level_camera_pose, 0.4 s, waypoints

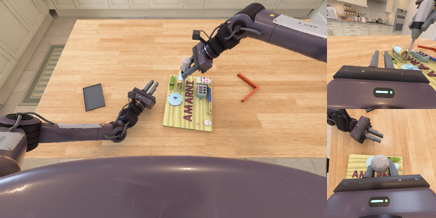R 90 485 440, -60 80 0, 0 0 100, 34. L -46 569 436, 50 0 86, 86 0 -50, 16. Base. Head 0 62. Camera 649, 0 89 47, 100 0 0
R523621360440580500500500600034 L489642359550500586586500450016 B500500500 E500500

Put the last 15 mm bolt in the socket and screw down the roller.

R523623360439580500500500600000 L496644348551527582585501447012 E500499
